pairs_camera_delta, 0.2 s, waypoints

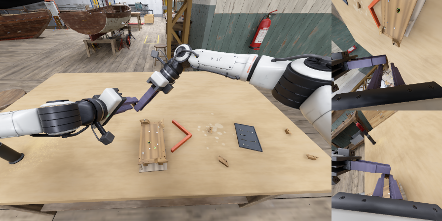R -110 -13 488, -68 65 34, 30 -18 94, 16. L -139 -29 489, 30 -17 94, -68 66 33, 29. Base. Camera 1259, 0 -73 -68

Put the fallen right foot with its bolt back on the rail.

R: rotation rx=+0.0 ry=+0.0 rz=+0.1 grip=-6 | L: position x=+0 y=+0 z=+0 rotation rx=-0.1 ry=+0.0 rz=+0.0 grip=-2 | base forward=+0 left=+0 turn_left=+0.0
